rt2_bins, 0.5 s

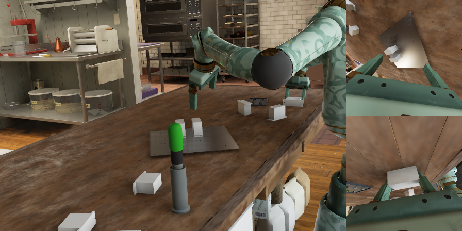R 387 -492 21, -3 63 -78, -100 -4 0, 66. L 476 291 209, 31 -42 -85, 14 91 -39, 110. Base. Camera -122 1426 476, 52 -82 -25, -85 -52 -7

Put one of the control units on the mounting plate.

0 128 128 143 128 129 128 126 128 128 128 128 128 128 0 128 128 128
